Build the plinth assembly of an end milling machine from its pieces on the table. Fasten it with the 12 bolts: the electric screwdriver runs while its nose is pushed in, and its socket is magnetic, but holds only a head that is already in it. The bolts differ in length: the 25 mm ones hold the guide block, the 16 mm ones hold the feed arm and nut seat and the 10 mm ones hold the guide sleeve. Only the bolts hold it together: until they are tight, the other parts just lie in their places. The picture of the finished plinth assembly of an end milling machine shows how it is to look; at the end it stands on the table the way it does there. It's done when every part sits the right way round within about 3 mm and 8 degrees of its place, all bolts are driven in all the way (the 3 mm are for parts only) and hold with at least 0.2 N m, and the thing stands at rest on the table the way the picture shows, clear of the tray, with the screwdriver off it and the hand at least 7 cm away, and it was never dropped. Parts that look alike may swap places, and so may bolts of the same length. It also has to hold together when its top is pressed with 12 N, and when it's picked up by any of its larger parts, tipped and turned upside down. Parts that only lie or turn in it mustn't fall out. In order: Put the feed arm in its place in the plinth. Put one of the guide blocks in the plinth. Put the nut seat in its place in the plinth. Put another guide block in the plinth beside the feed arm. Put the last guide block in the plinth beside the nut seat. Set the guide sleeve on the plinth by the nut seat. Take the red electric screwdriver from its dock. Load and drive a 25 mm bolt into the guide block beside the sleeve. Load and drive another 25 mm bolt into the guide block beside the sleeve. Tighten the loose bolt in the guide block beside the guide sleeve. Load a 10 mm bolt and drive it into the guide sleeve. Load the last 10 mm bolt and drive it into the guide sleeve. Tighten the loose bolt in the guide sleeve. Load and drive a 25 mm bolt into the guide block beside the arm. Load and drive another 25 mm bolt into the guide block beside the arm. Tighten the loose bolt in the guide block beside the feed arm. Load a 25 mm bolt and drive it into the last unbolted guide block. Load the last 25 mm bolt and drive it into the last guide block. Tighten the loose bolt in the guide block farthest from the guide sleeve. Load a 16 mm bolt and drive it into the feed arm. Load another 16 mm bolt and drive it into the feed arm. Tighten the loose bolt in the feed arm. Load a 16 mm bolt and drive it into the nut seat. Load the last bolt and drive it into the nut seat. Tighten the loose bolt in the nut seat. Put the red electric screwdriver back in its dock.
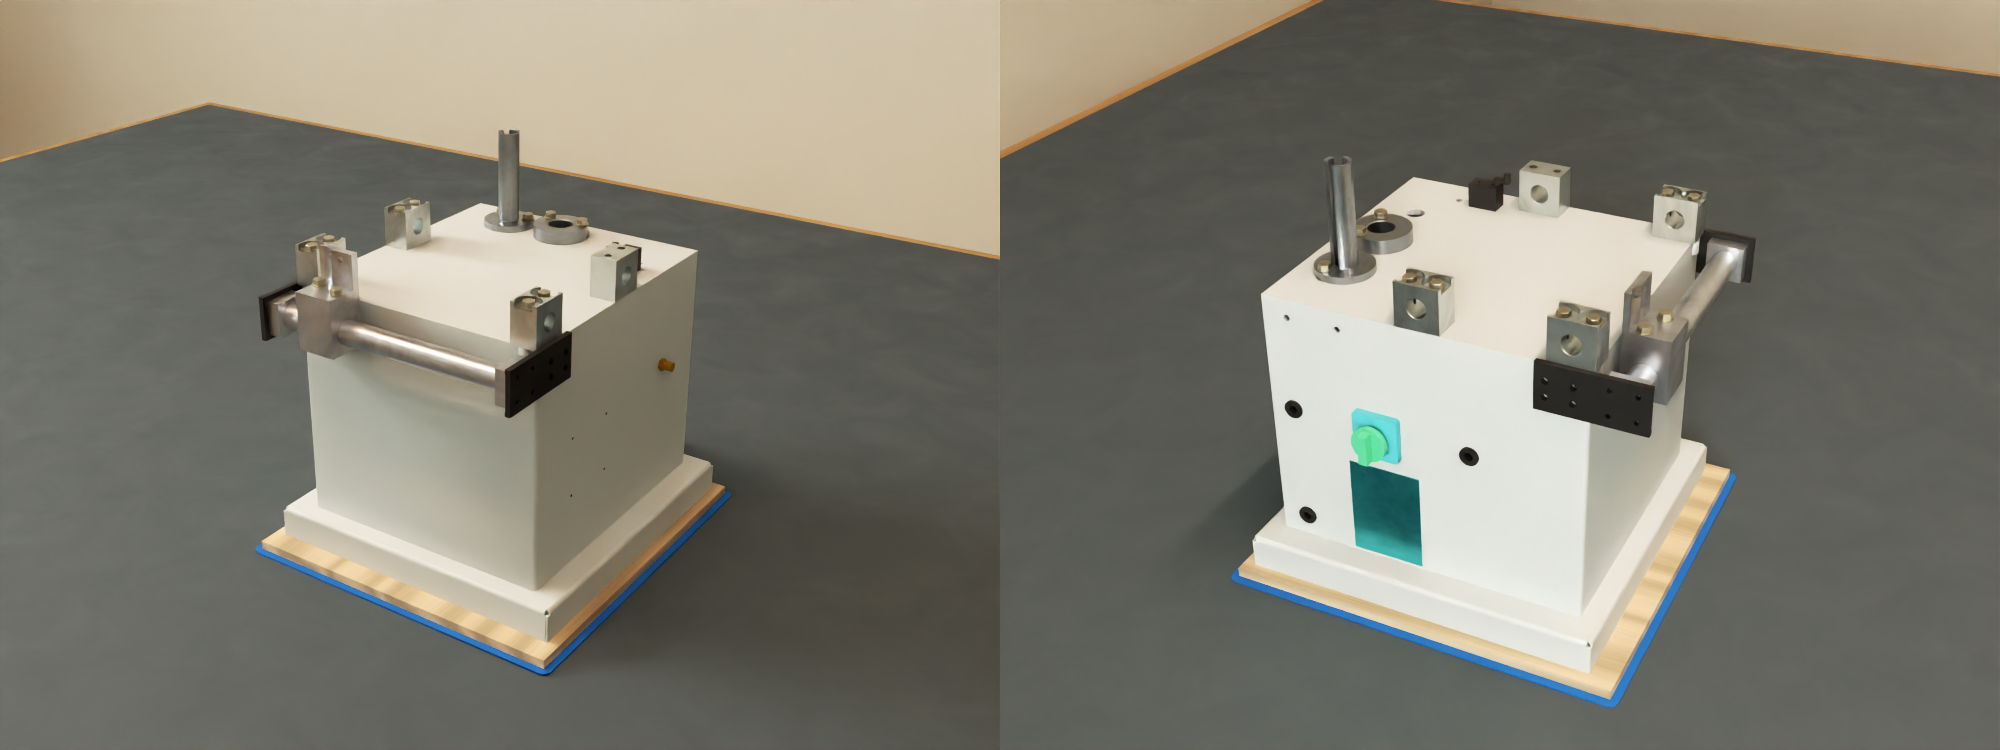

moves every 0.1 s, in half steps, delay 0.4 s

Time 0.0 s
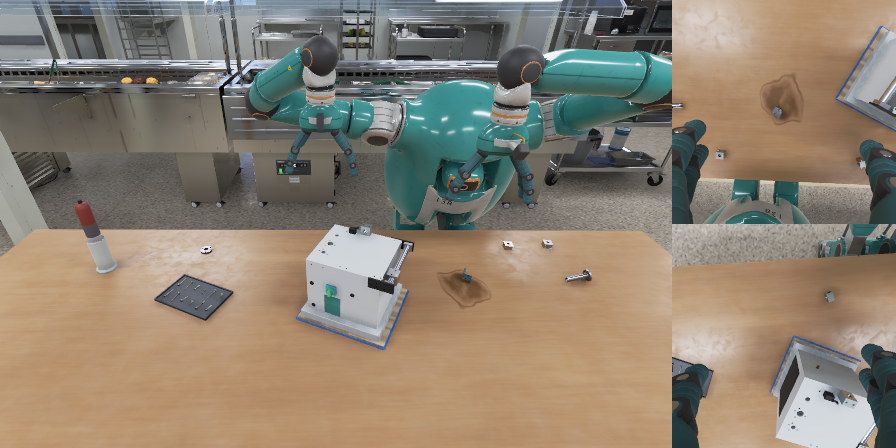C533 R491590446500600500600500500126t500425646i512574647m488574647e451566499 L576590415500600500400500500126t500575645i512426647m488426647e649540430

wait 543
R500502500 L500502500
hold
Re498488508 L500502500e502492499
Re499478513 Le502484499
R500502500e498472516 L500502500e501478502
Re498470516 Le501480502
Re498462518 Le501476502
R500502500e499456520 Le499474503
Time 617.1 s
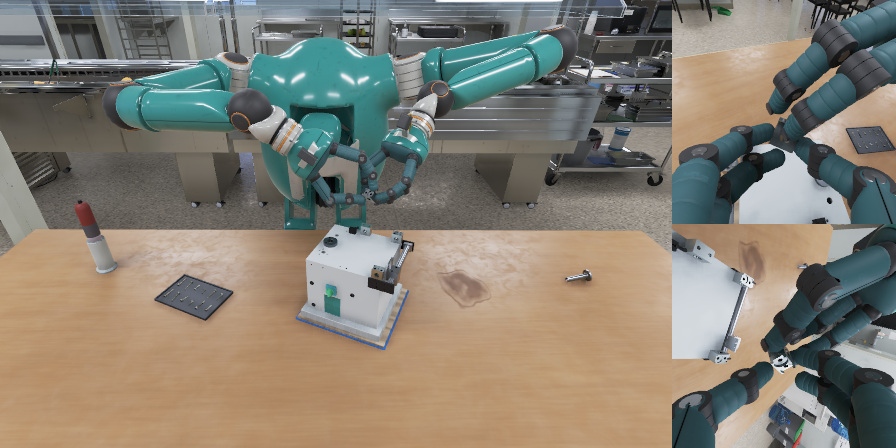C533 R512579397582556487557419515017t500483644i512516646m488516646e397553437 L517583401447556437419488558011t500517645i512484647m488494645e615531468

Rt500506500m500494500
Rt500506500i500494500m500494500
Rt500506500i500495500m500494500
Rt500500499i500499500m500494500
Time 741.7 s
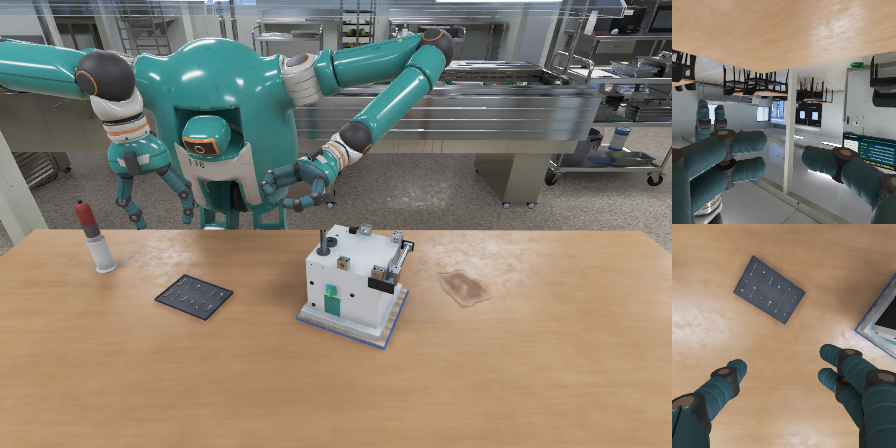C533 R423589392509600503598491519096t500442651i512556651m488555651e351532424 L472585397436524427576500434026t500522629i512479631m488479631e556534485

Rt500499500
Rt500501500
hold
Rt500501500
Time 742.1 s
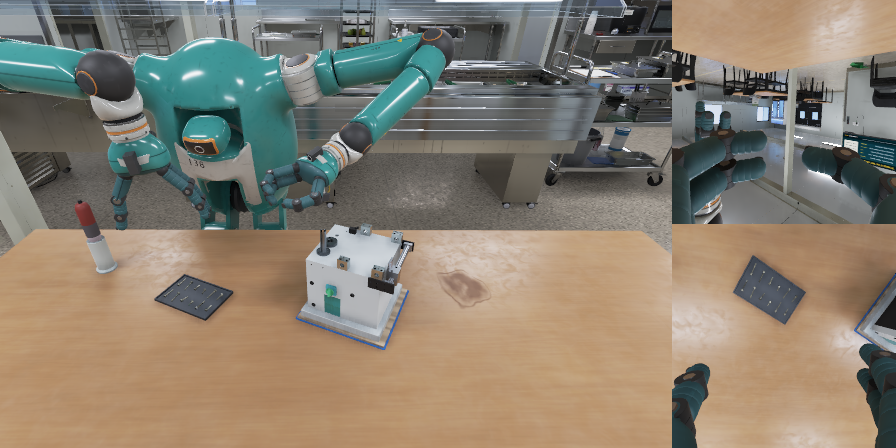C533 R423589392509600503598491519126t500424645i512573647m488573647e351532424 L472585397436524427576500434026t500522629i512479631m488479631e556534485

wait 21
R491500501500498500500 L494500502502504499500t500504500i500496500m500496500
R476500504500496500500 L480496506504512499500
R463500506500494500500 L467494508503518498500t500507500i500493500m500493500
R457502507498492501500 L462496511503518498500t500506500i500493500m500494500
R457502507498492501500 L460496512504520495500
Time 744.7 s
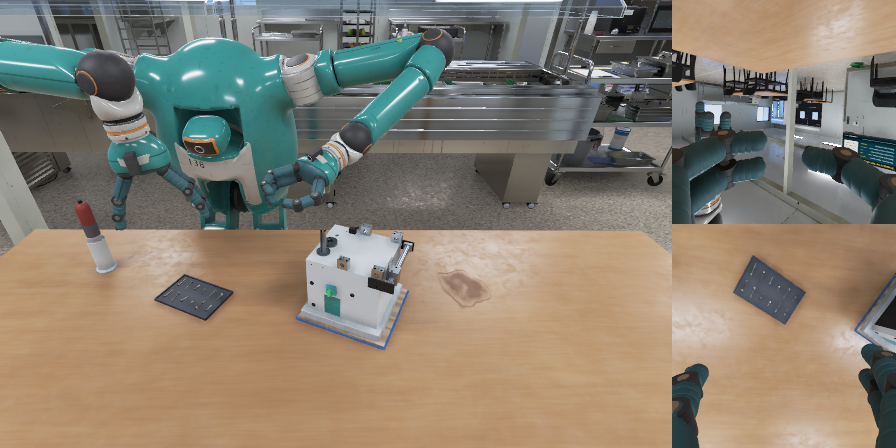C533 R423589392509600503598491519126t500425646i512574647m488573647e350532424 L472585397436524427575500434026t500522629i512479631m488479631e556534485

R458502509500492500500 L460494512504520495500
R456500510500492500500 L459496511504520495500
R448502508498492501500 L453498512502522492500e488492465
R441502508499490503500e450500519 L442498515499526488500e478476452
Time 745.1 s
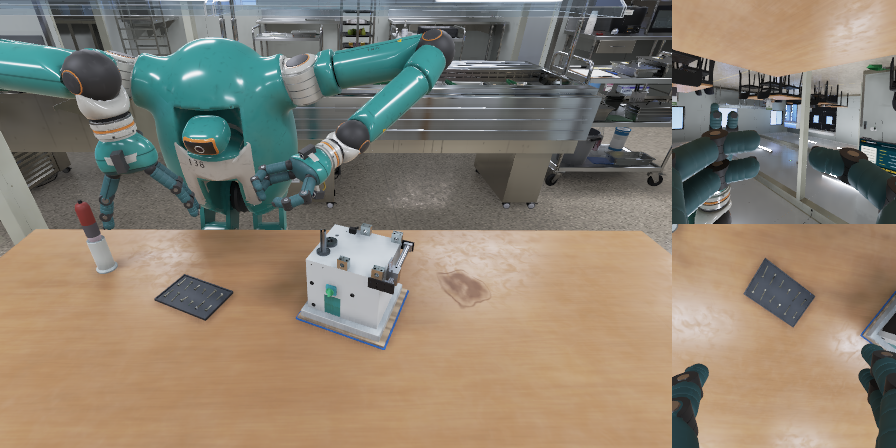C533 R415589394508600502597491524126t500425646i512574647m488573647e342531426 L465584399428527436567501426040t500529629i512472631m488472631e555535482

R433502508498488501500 L436496516500530486500e468460445
R418518514502486503500 L419508523501532480500
R407488516496484501500 L400492526494536473500
R397510523501482502500 L399512532496536469500
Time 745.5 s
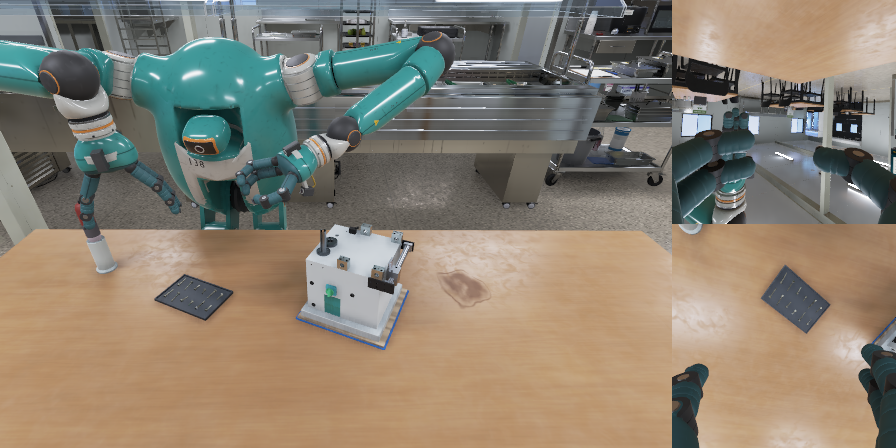C533 R406589395508600502595492529126t500425646i512574647m488573647e335531429 L457584402422531447556499417044t500531629i512470631m488471631e554535478

R395504520499482503500 L402504530493534468500
R397502519499482503500 L405506530494532466500
R394506518499482503500 L403510531494530463500
R395506520498482501500 L399510532494528463500
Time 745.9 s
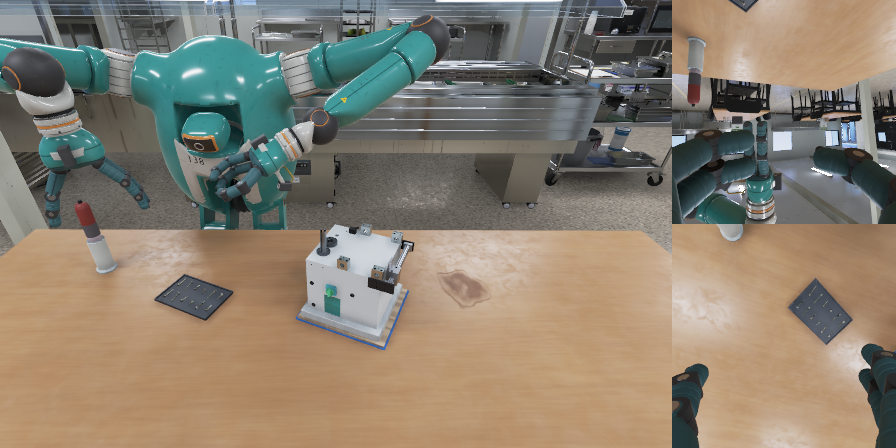C533 R386590399507600502591493541126t500425646i512574647m488573647e316531438 L438584407417544467531490406044t500531629i512470631m488471631e540520459

R395504520498482501500 L397512530496526462500e298398493
R397502519499480503500e450500565 L399512532498526461500
R397502516499482503500 L402514534497524459500e283434549
R398494513497482502500 L402508534498524458500e299460567
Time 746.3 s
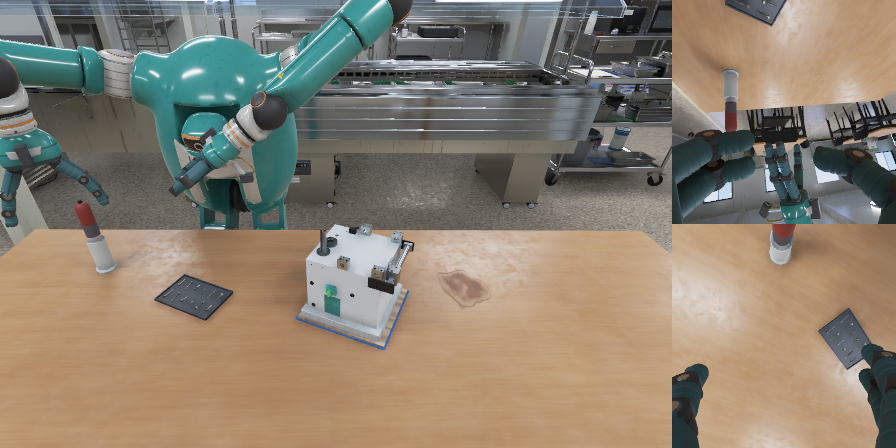C533 R363591403505600501585495553126t500425646i512574647m488573647e301532452 L417586414425564484505481402044t500531629i512470631m488471631e509499447

R397508519499482503500 L402518534504522459500e313498565
R397506519499482503500 L401518532505518458500e335522562
R399504517499482503500 L402520534505518458500e361544547
R402504515499482503500 L404520533507516459500e384562527
